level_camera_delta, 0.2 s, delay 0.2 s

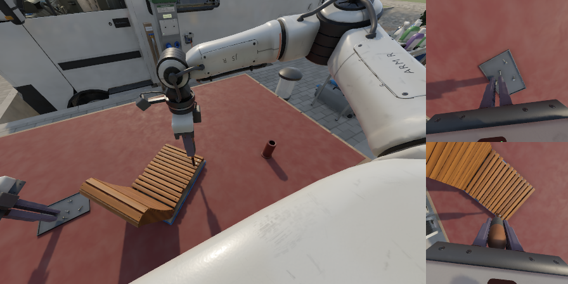R -77 384 297, 0 100 0, -13 0 99, 33. L -528 515 117, 21 98 4, -19 0 98, 10. Base. Head -25 50. Camera 549, 0 77 64, 100 0 0

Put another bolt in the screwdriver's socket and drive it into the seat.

R501505500500500500467 L500500500500500500501 B500500500
